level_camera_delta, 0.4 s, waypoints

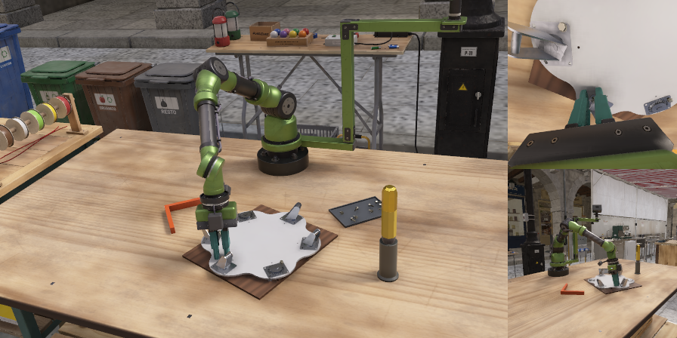R -154 750 1040, 0 98 -19, 100 0 -1, 14. Camera 783, -5 45 89, 100 10 0

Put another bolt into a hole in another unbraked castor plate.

R518441523509498500500
